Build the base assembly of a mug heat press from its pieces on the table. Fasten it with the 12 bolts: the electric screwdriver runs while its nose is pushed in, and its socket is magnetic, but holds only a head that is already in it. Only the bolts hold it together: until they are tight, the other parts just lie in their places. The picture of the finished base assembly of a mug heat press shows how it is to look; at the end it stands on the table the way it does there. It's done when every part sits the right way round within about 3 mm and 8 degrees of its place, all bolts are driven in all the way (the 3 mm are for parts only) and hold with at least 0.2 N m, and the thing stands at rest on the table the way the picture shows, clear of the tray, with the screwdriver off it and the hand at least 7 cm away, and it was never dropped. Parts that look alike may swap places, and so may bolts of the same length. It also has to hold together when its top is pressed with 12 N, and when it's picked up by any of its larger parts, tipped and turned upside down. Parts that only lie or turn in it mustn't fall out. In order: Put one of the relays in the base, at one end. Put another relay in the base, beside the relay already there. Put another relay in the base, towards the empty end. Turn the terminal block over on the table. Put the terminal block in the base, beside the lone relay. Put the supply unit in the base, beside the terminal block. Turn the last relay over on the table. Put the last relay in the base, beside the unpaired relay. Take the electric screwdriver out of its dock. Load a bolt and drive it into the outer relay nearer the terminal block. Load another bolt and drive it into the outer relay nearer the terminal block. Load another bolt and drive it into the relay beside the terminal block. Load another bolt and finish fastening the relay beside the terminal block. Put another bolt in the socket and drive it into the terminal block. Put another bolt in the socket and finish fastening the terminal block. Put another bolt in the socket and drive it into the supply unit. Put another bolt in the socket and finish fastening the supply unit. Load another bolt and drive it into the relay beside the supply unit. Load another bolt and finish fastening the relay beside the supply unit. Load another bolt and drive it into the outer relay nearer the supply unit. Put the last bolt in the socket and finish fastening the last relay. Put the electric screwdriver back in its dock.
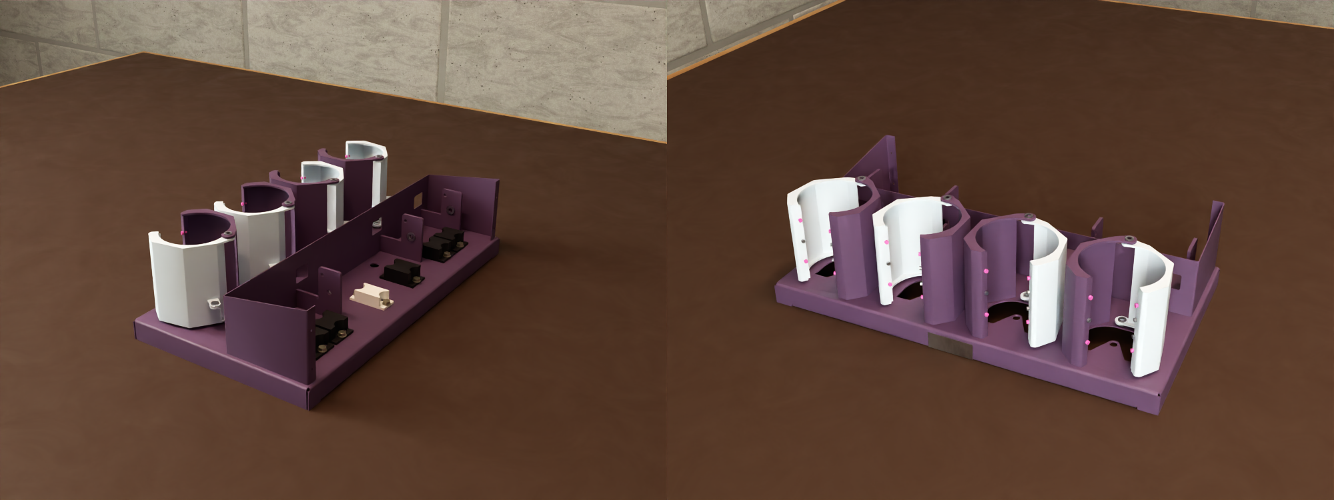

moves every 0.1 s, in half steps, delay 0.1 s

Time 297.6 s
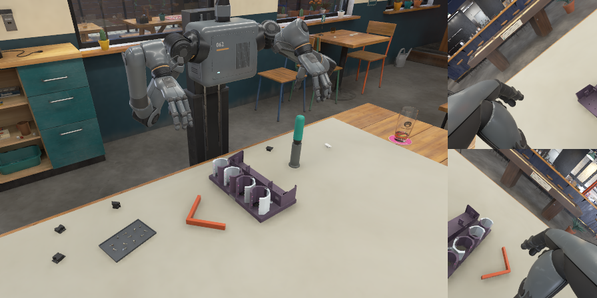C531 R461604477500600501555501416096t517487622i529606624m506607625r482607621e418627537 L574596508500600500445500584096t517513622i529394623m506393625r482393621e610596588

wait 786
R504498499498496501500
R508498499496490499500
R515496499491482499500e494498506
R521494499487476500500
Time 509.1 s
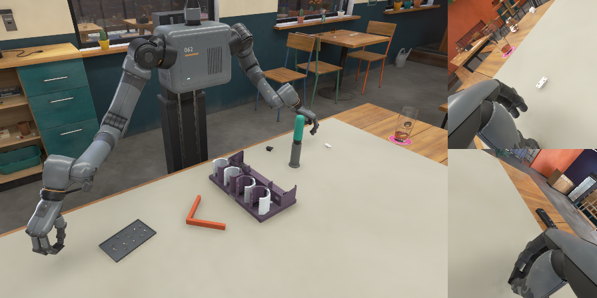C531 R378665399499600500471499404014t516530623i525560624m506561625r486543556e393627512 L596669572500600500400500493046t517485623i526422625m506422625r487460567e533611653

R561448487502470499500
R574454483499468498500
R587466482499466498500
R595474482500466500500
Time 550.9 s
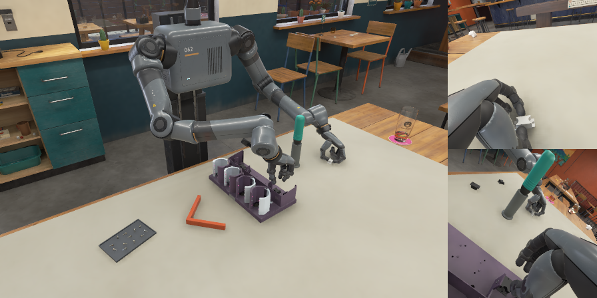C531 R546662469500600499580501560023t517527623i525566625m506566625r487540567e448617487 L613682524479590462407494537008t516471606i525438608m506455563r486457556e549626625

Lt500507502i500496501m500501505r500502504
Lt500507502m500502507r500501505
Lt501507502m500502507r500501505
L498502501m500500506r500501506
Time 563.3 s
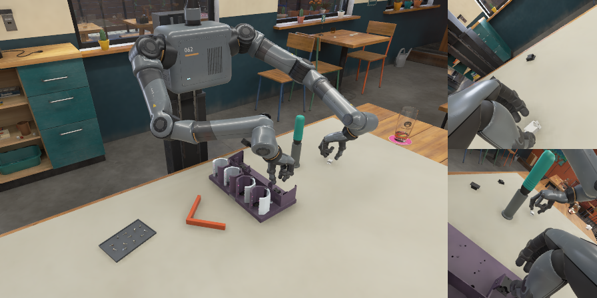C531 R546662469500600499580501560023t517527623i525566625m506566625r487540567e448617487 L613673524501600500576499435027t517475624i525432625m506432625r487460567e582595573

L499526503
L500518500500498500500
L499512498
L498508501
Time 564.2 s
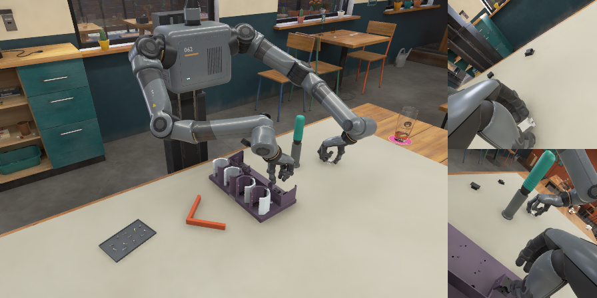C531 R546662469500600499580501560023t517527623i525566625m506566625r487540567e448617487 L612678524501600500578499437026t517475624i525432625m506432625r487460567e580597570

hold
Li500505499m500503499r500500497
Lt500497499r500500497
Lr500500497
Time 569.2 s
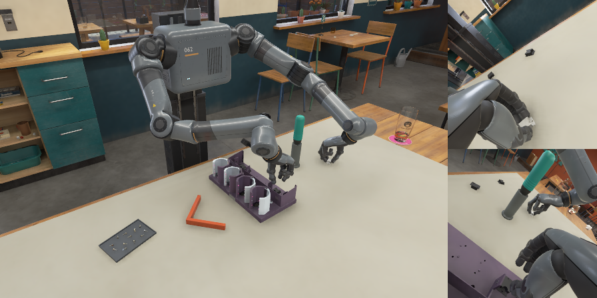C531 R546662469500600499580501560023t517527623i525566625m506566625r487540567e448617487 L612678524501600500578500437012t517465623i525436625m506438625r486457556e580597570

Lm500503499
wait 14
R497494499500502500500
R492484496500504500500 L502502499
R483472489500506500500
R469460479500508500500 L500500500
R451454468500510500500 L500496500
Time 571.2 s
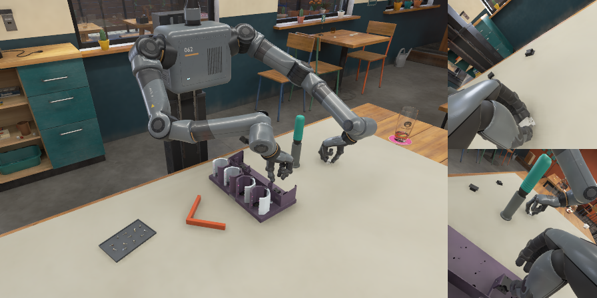C531 R544659468500600499581500558023t517527623i525566625m506566625r487540567e445618486 L612678524500600500578500437012t517465623i525436625m506438625r486457556e580597570

R434452462500512500500 L500492500
R421456456502514499500 L499482496t500493498
R413466452503516501500 L495470491500502500500
R410476449501516502500 L489460481500504500500
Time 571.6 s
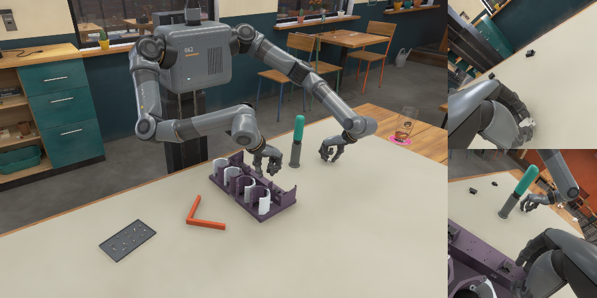C531 R531648460501600499586500550023t517527623i525566625m506566625r487540567e433619484 L612676524501600500578500437011t517465623i525437625m506438625r486457556e581597571

R408484447501514502500 L482452466500506500500t501493498m500504498e507478491
R408492447500514500500 L473448448500508500500e506468475
R408498447500514500500 L461450431500508500500e499464456
R407504446501516502500 L450456422500510500500m500503499e489468444
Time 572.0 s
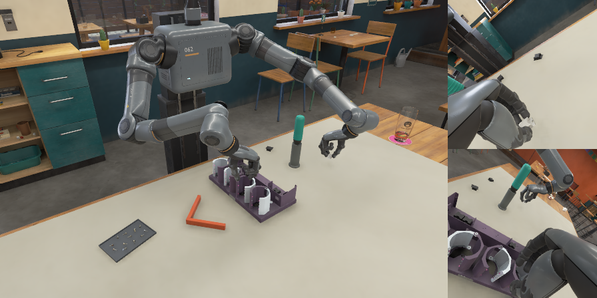C531 R511644449500600499592500540023t517527623i525566625m506566625r487540567e418619484 L609666516501600500575499434011t517465623i525437625m506438624r486457556e583592569

R407510446501516502500 L445464420500510500500
R413520452500514500500 L436472421501510502500e474482437
R424528459500512500500 L429478425501510502500
R439532466501512502500 L423482431500510500500e470488449
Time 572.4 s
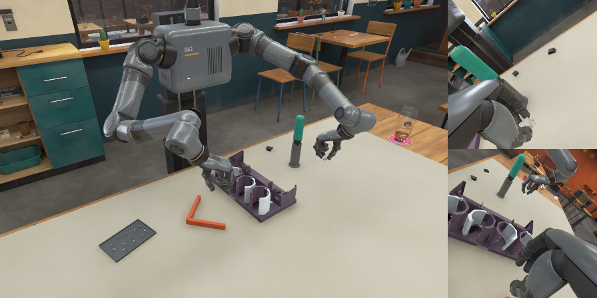C531 R491647438500600499596500529023t517527623i525566625m506566625r487540567e406618487 L596658499500600500570500428011t517465623i525437625m506438624r486457556e579587556

R458530477501510502500 L417488438498508501500
R476524487 L410494449498508501500
R490512495500502500500 L405498459500510500500
R497504499 L400502469500510500500e482496479
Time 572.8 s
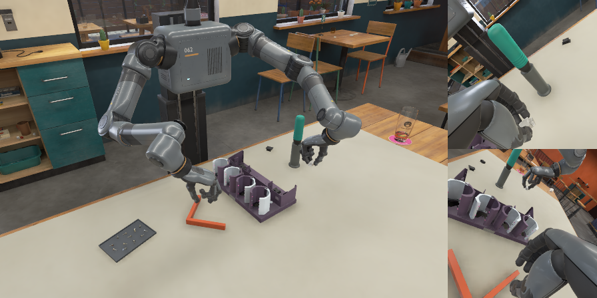C531 R481653432500600500597500523023t517527623i525566625m506566625r487540567e401619490 L578655486500600500565500424011t517465623i525437625m506438624r486457556e572586547

L398506481498510501500e488490483
L399510491498510501500
L397518496501510502500
L406526499501508502500
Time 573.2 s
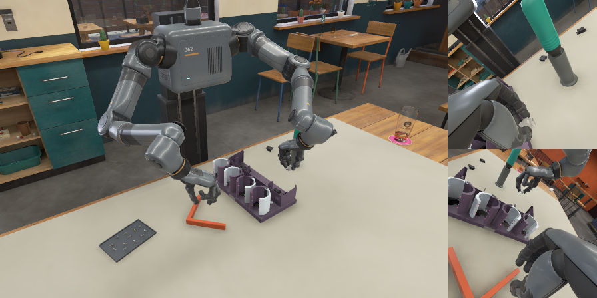C531 R480653432500600500597500522023t517527623i525566625m506566625r487540567e401618490 L556656481501600499559499419011t517465623i525437625m506438624r486457556e568586543

L422528500500508500500
L442526503500506500500
L463522502498504501500t502493498
L482514502
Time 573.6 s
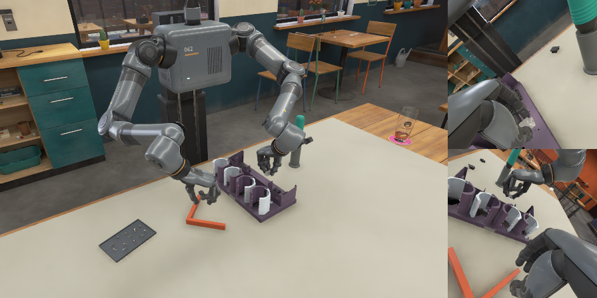C531 R480654432500600500597500522023t517527623i525566625m506566625r487540567e401618490 L539662481501600500554500416011t517465623i525437625m506438624r486457556e563590540

Le498496494
Lt501493498
hold
L500500500
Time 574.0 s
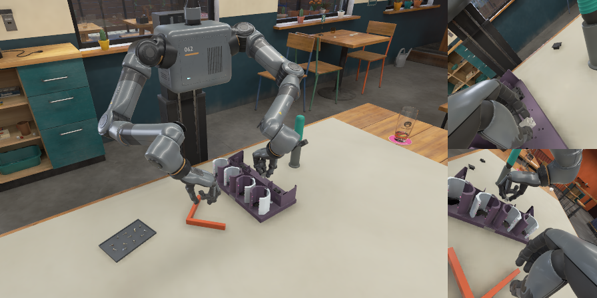C531 R481654432500600500597500522023t517527623i525566625m506566625r487540567e401618490 L536664481501600499553499415011t517465623i525437625m506438624r486457556e563591540

R500500500
L500500500
hold
hold
Li500504499
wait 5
Lt500493498
hold
hold
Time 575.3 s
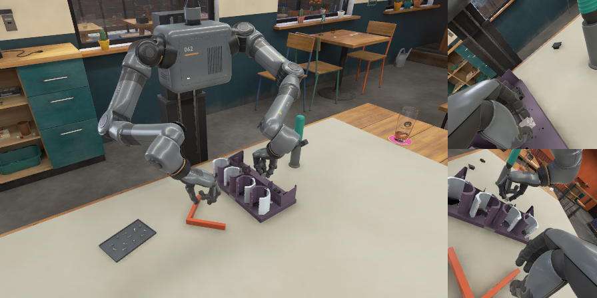C531 R481654432500600500597500522023t517527623i525566625m506566625r487540567e401618490 L536664481500600499553499415011t517465623i525437625m506438624r486457556e563591540

Lt501493498
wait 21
L500502500
L502510499502502499500
L502518499
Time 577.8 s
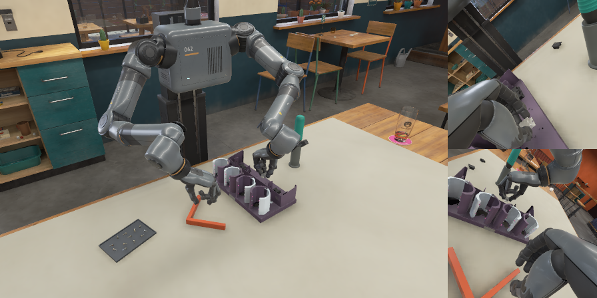C531 R481654432500600500597500522023t517527623i525566625m506566625r487540567e401618490 L536664481500600499553499415011t517465623i525437625m506438624r486457556e563591540

L502528499500502500500
L502532499498502501500
L500528500
L501520502
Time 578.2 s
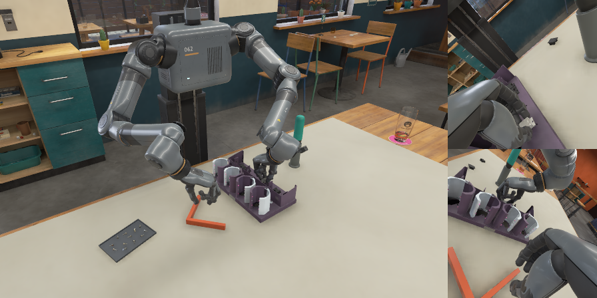C531 R481654432500600500597500522023t517527623i525566625m506566625r487540567e401618490 L537670480500600499552499414011t517465623i525437625m506438624r486457556e560593539

L501512502
L500506500
L501504497
L502504499t502493498
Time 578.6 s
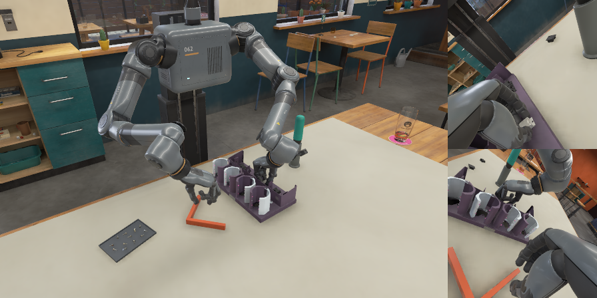C531 R481654432500600500597500522023t517527623i525566625m506566625r487540567e401618490 L537673481500600499551499414011t517465623i525437625m506438624r486457556e558594539

L501502502
hold
L499504503t501493498
L498504501
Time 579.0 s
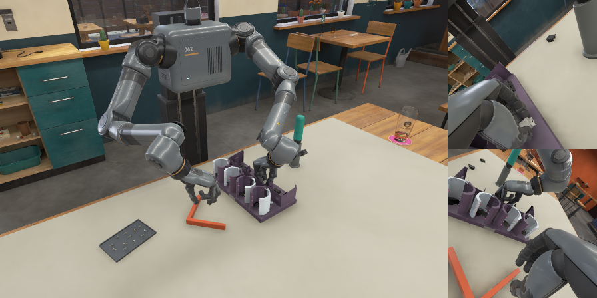C531 R480654432500600500597500522023t517527623i525566625m506566625r487540567e401618490 L537673481500600499551499414011t517465623i525437625m506438624r486457556e558595539

Li500503499
L499502498
L502502499
hold
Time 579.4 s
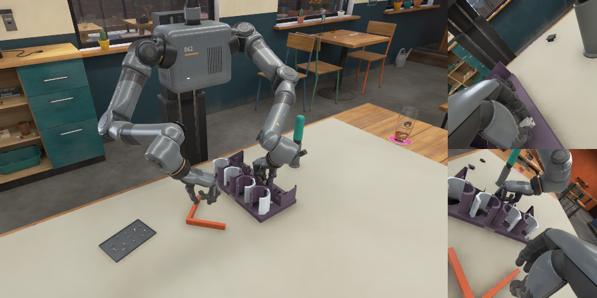C531 R480654432500600500597500522023t517527623i525566625m506566625r487540567e401618490 L537673481500600499551499414011t517465623i525437625m506438624r486457556e558595539

hold
L500504500
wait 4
Lt501494499
Lt500497500i500501500m500501500
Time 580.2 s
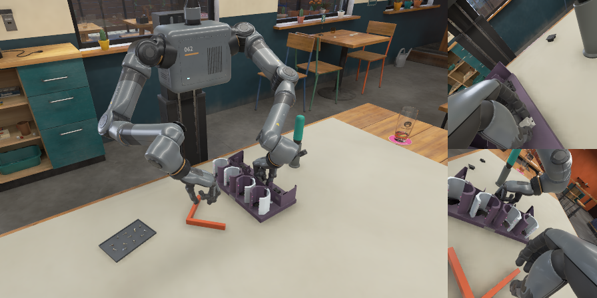C531 R480654432500600500597500522023t517527623i525566625m506566625r487540567e401618490 L537673481500600499551499414011t517465623i525437625m506438624r486457556e558595538

Lt500501500i500499500m500499500
hold
L501504502t500501499i500498500m500499500
Lm500499500
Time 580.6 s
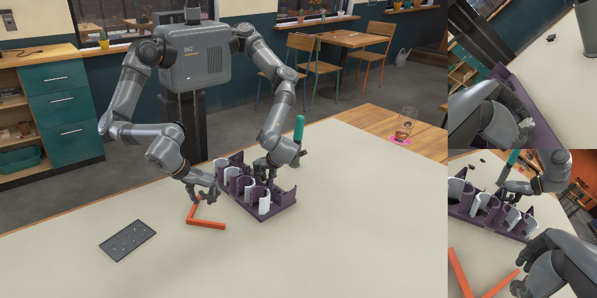C531 R480654432500600500597500522023t517527623i525566625m506566625r487540567e401618490 L537673481500600499551499414014t517467623i525437624m506437624r486457556e558595539

Lt500501500m500499500
Li500496501m500498500
L501502502t500501500i500495501
Li501494501
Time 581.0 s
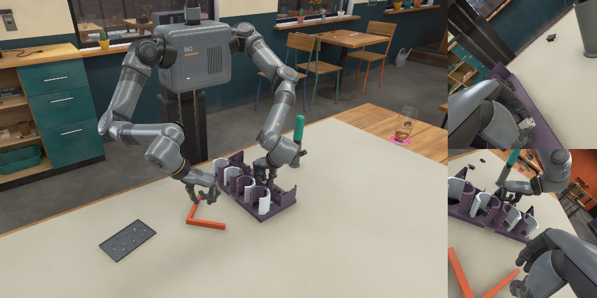C531 R480654432500600500597500522023t517527623i525566625m506566625r487540567e401618490 L537673481500600499551499414016t517469623i525437624m506436624r486457556e558595539

Li501494501m500499500
Li501494501
L499502503
L499500503i500495501
L498498501
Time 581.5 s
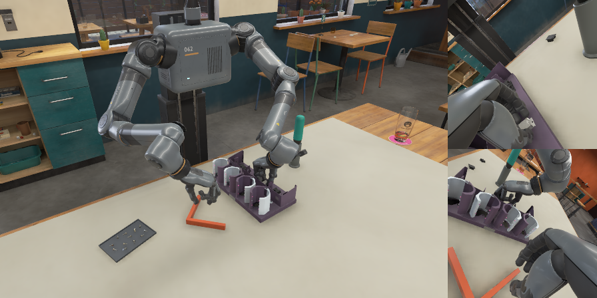C531 R480654432500600500597500522023t517527623i525566625m506566625r487540567e401618490 L537673481501600499551499414018t517469623i525433625m506435624r486457556e558595539

L498492501
L500484500i500498500
L500474500t500502500i500503499r500502504e515484501
L500466500t500503500i500504499r500501505
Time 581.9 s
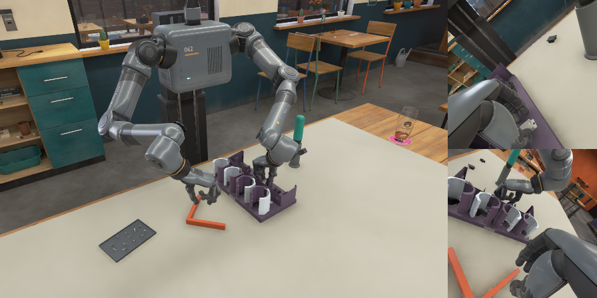C531 R481654432500600500597500522023t517527623i525566625m506566625r487540567e401618490 L536671481500600499551499414020t517469623i526429625m506435624r486457556e559594539

L502466499t500503501r500501505
L500470500i500502500r500501506
L500478500m500499500
L500484500r500501504
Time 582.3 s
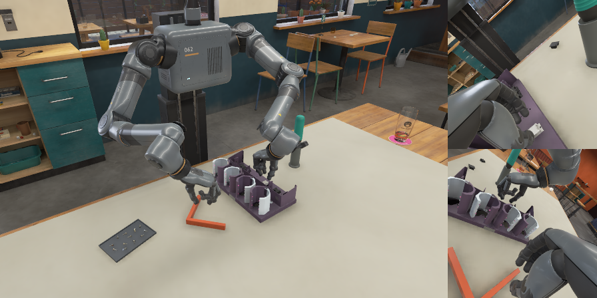C531 R481654432500600500597500522023t517527623i525566625m506566625r487540567e401618490 L536665481500600499551499414022t517472623i525433624m506435624r487458562e563591540

hold
hold
Lr500500501
hold
hold
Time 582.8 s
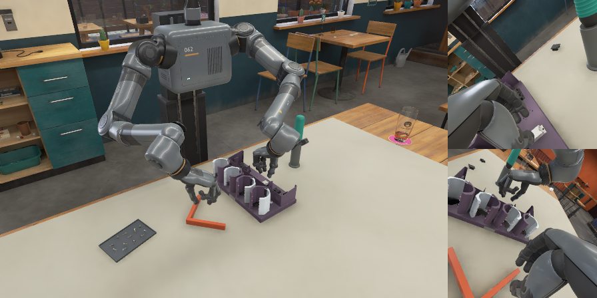C531 R481654432500600500597500522023t517527623i525566625m506566625r487540567e401618490 L536663481500600499551499414022t517472624i525434625m506434624r487459567e563590540

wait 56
R500496500 L500496500
R500486500 L501486502
R500472500 L501472502
R501452502 L500452500
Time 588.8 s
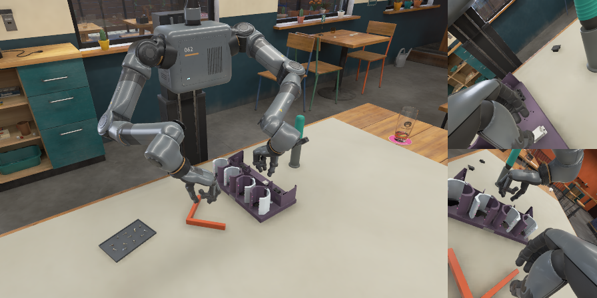C531 R481652432500600500597500522023t517527623i525566625m506566625r487540567e401618490 L537661481500600499552499414022t517472624i525434625m506434624r487459567e564590540

R501434502 L500434500e519464500
R500416500e504486480 L500418500e525442498
R500406500 L499408503e522434497
R500400500 L499404503e518430498
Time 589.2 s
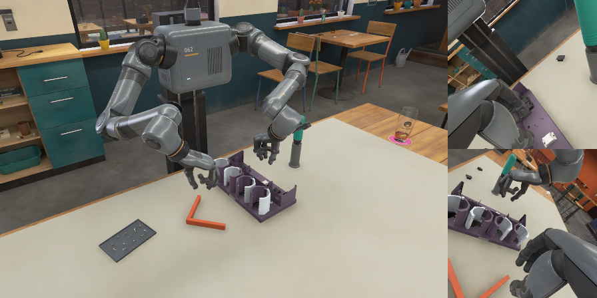C531 R481636432500600500597500522023t517527623i525566625m506566625r487540567e401615486 L536645481501600499552499414022t517472624i525434625m506434624r487459567e568582541

R500402500 L500402500e514430497
R501412502 L500404500e508428497
R500424500e512476473 L499406498e503432497
R500442500 L499418498e499434498
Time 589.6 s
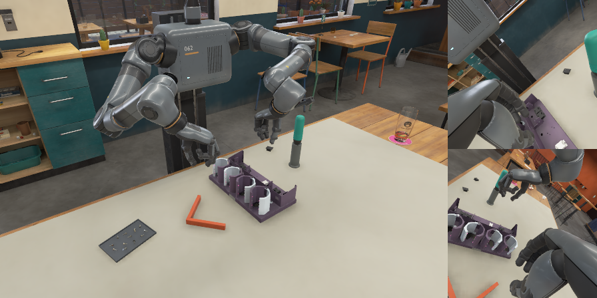C531 R481615432500600500597500522023t517527623i525566625m506566625r487540567e402608481 L536624481500600499552499414022t517472624i525434625m506434624r487459567e572567541

R500462500 L500436500
R499476498 L502450499
R500494500 L501474502e497484499
L500488500
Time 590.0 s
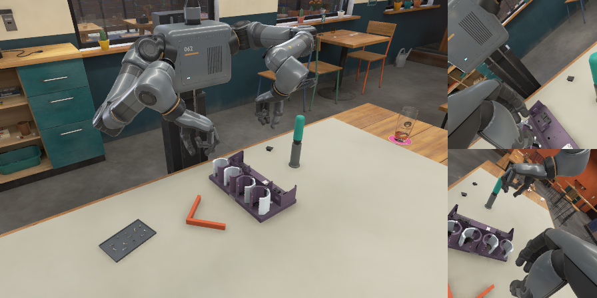C531 R481608432500600500597500522023t517527623i525566625m506566625r487540567e404605477 L536611481500600499552499414022t517472624i525434625m506434624r487459567e572556541

hold
hold
L500500500
hold
R503500501 L501500502 B500500502
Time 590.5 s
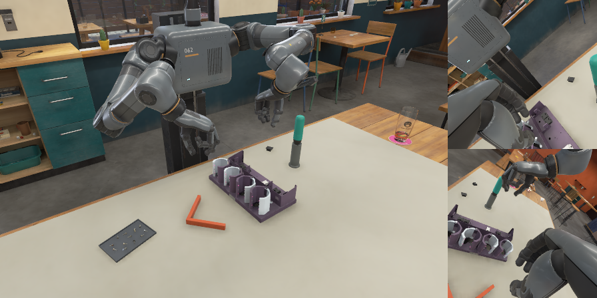C531 R481608432500600500597500522023t517527623i525566625m506566625r487540567e404606477 L536610481500600499552499414022t517472624i525434625m506434624r487459567e571555541

R507500502500498500500 L506500504 B500500508
R518500502500496500500 L512500509500496500500 B500500516
R529500505500496500500 L520500514500494500500 B500500524
R534498507500494500500 L524500519500494500500 B500500530
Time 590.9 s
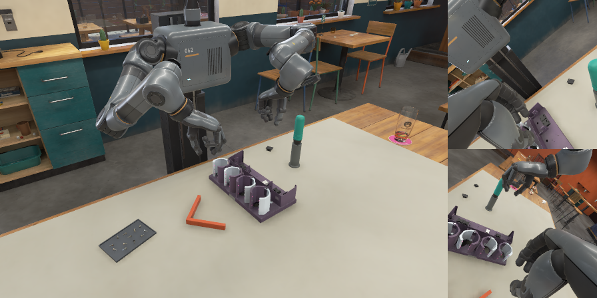C531 R487609433500600500596500527023t517527623i525566625m506566625r487540567e408606475 L540610484501600499556499417022t517472624i525434625m506434624r487459567e573555544

R535498509500494500500 L524500519500494500500 B500500536
R530500508500494500500 L519500519500494500500 B500500542
R526500508498494501500 L515500518500494500500 B500500547
R525498510498494501500 L514500516500494500500 B500500552
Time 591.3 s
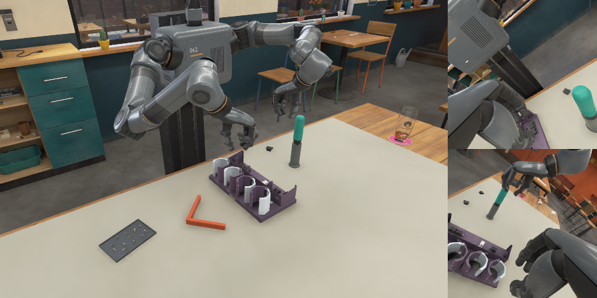C531 R511609439500600500591500542023t517527623i525566625m506566625r487540567e424605468 L555610498501600499568499427022t517472624i525434625m506434624r487459567e580555561

R525498512500496500500 L512500517500496500500 B500500557
R523500511499496498500 L513498519500496500500 B500500563
R524500513499496498500 L511498519500496500500e507492521 B500500568
R522498514500496500500 L509500520500496500500 B500500572
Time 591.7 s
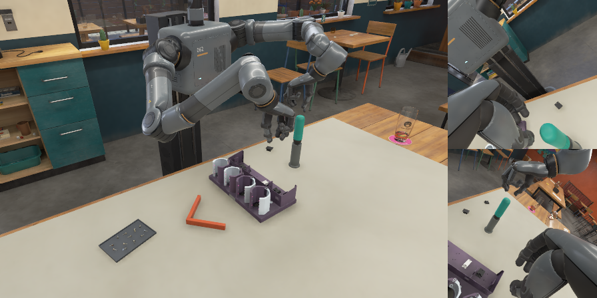C531 R540609453500600500580500560023t517527623i525566625m506566625r487540567e448604463 L571610520501600500582499443022t517472624i525434625m506434624r487459567e583555586

R517498513500496500500 L508500518500496500500 B500500575
R513502512500496500500e517506505 L505500515501496502500 B500500578
R510500511500496500500 L504498511500496500500 B500500581
R508498512 L502500512 B500500583
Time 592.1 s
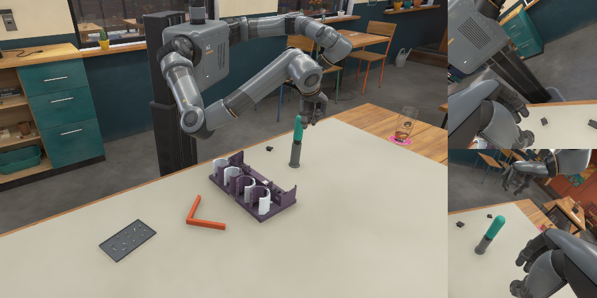C531 R570609477500600500562500579023t517527623i525566625m506566625r487540567e478604465 L582610550501600500594499466022t517472624i525434625m506434624r487459567e579554617

R506498511499498498500 L502498512500498500500 B500500584
R505498509 L499498509 B500500585
R502498506500498500500 L498500505500498500500 B500500586
R501500504 L499500503 B500500586
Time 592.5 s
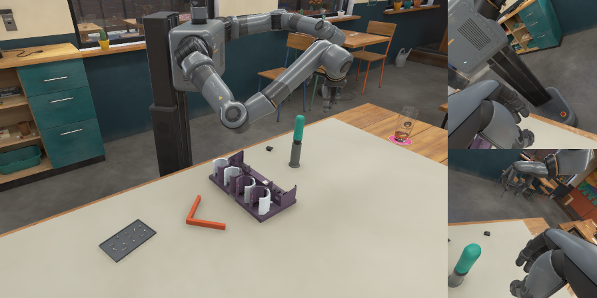C531 R596608515500600500535500594023t517527623i525566625m506566625r487540567e515603477 L586610588501600500600499496022t517472624i525434625m506434624r487459567e561554654

B500500585
R497498499 B500500583
R496498495 L499500496 B500500581
R497500491500502500500 L499500492500502500500 B500500579
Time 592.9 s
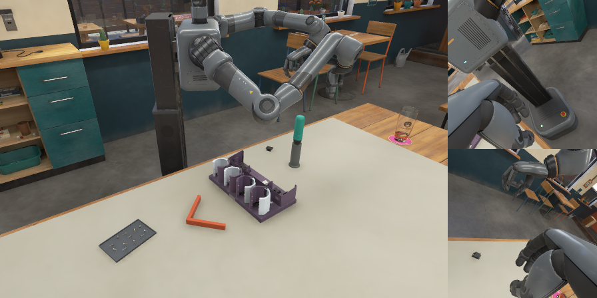C531 R607608546500600500513500599023t517527623i525566625m506566625r487540567e534603489 L581610615501600500598499518022t517472624i525434625m506434624r487459567e545554672

R496500489 L501498491 B500500576
R497500486500504500500 L503498490500504500500 B500500572
R499500484 L504500488 B500500567
R498498482500504500500 L507500485500504500500e510494486 B500500563
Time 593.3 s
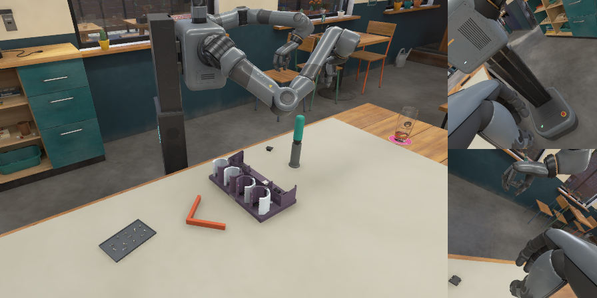C531 R611609577500600500493500600023t517527623i525566625m506566625r487540567e552604506 L571610639500600500593500537022t517472624i525434625m506434624r487459567e523555687

R499498479500504500500 L509498484 B500500558
R500500477500504500500 L509498482500504500500 B500500553
R502500474500504500500 L509500482500504500500 B500500547
R502500474500504500500 L511500483502506499500 B500500542
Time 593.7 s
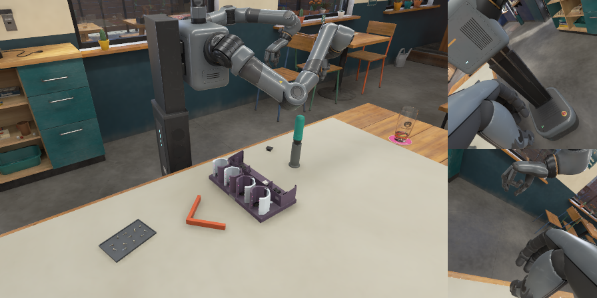C531 R610608598500600500479500598023t517527623i525566625m506566625r487540567e563605521 L562610654500600500586500551022t517472624i525434625m506434624r487459567e506554694

R503500473500504500500 L513500483502506499500 B500500536
R505500471500506500500 L514500480500506500500 B500500529
R506500468500506500500 L516500478500506500500 B500500522
R505500466500506500500 L517500477500506500500 B500500515
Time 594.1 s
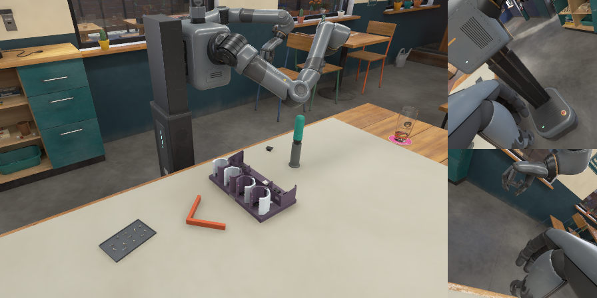C531 R609608608500600500473500596023t517527623i525566625m506566625r487540567e568605528 L557610661500600501583499556022t517472624i525434625m506434624r487459567e497555695

R505500466500506500500 L518500479500506500500 B500500509
R504500469500506500500 L516500480500506500500 B498500503
R505500473500506500500 L514498480 B489500500
R501498478500504500500 L509498484499504498500 B476500499
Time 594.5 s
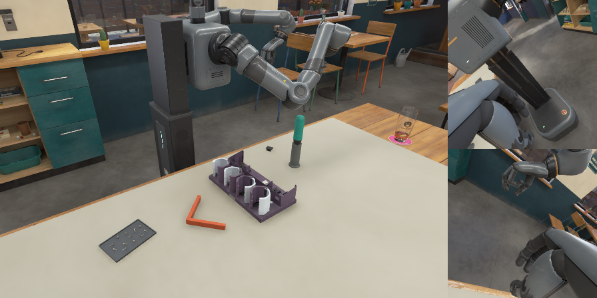C531 R609609604500600500475500597023t517527623i525566625m506566625r487540567e567606527 L559611658500600500584500554022t517472624i525434625m506434624r487459567e498556692

R494496483 L500496487 B462500499
B451500500
R489492493 B444500500
L492496496502500499500 B440500500
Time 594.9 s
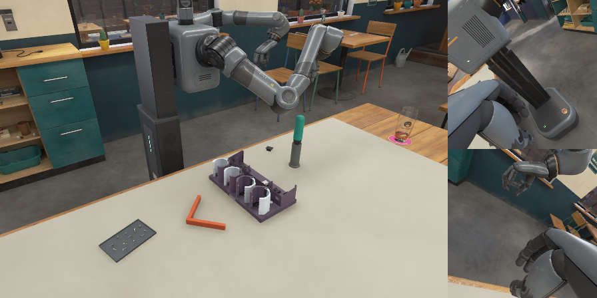C531 R592608590500600500476500597023t517527623i525566625m506566625r487540567e548606513 L542610644501600500585499553022t517472624i525434625m506434624r487459567e482556679

B440500500
B444500500
B451500500
B461500500
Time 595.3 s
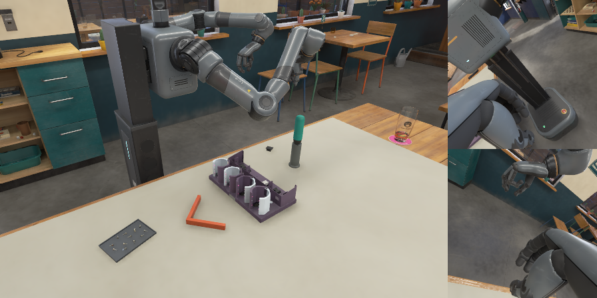C531 R574608577500600500476500597023t517527623i525566625m506566625r487540567e532606502 L524610632501600501585499553022t517472624i525434625m506434624r487459567e466556668

L503502503 B474500500
hold
R508506504 L510504505 B498500497
R509506497501502502500 L513506500498502501500 B501500490
